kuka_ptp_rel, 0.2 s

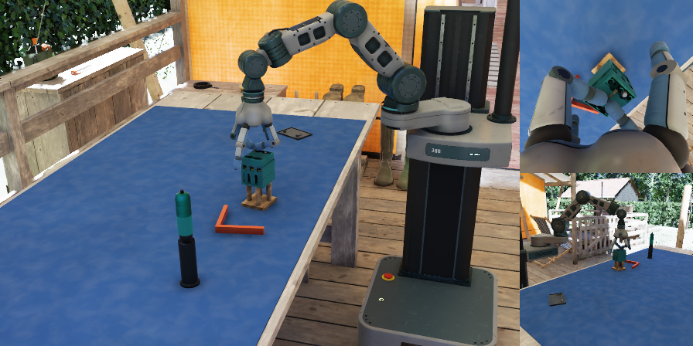R joints 54 2 35 83 -1 61 -134, 417 -504 155, 1 0 -100, 18 98 0, 3, tips 0 -11 127, 97 0 156, 0 11 127, -98 0 156. Torso joints 572. Base. Camera 1994 89 823, -86 -32 -40, -33 94 -3

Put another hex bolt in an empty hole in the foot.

PTP_REL {A1 0.93, A2 1.39, A3 -2.87, A4 4.86, A5 -5.20, A6 -5.26, A7 2.19}
GRIP(0.0)
